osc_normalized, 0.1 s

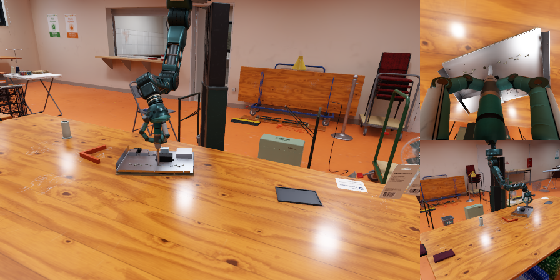R 201 471 120, 0 0 -100, 54 -84 -1, 24, tips 0 -20 136, 19 11 136, -17 10 136. Base. Camera 199 1485 494, -19 -92 -34, -98 19 5

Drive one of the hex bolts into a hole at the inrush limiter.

[-0.001, 0.002, 0.000, 0.000, 0.000, 0.000, 0.88, 0.000, 0.000, 0.000, 0.000, 0.000, 0.006, 0.006, -0.006, 0.000, 0.000, 0.000, 0.000]
